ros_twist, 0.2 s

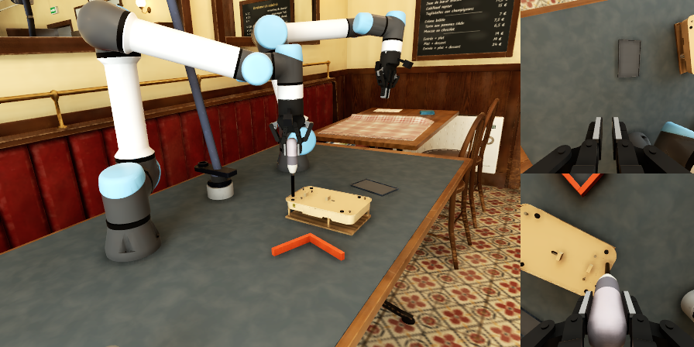R 334 -2 984, 0 -1 -100, -89 -45 1, 33. L 428 539 1092, -1 -26 -97, -29 -93 25, 11. Camera 913 -887 1257, -59 74 -32, 79 61 -6

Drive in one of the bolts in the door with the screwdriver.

right_twist: {linear: {x: 0.000, y: 0.000, z: 0.000}, angular: {x: 0.00, y: 0.00, z: 0.00}}
right_gripper: {position: 0.023}
left_twist: {linear: {x: 0.000, y: 0.000, z: 0.000}, angular: {x: 0.00, y: 0.00, z: 0.00}}
left_gripper: {position: 0.011}
